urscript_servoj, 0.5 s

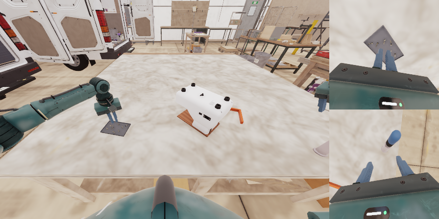R joints 110 71 -108 66 64 -97 59, 435 -672 233, -11 -51 -85, -91 -30 30, 66. L joints 74 44 -76 80 78 -91 63, 536 275 86, 0 0 -100, -47 88 0, 10. Torso joints 338. Base. Head 0 40. Camera 114 0 515, 77 0 -64, 0 -100 0
servoj([1.9225, 1.2418, -1.8774, 1.1529, 1.1138, -1.6939, 1.0270]) # right
rq_move(102) # right
servoj([1.2908, 0.7693, -1.3195, 1.4043, 1.3649, -1.5898, 1.0941]) # left
rq_move(232) # left
set_torso([0.338])
set_base([0.000, 0.000, 0.0000])
set_head([0.0009, 0.6980])

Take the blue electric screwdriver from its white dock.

servoj([1.8469, 1.2527, -1.8613, 1.0782, 1.0538, -1.6373, 1.3593]) # right
set_base([0.000, 0.000, -0.0001])
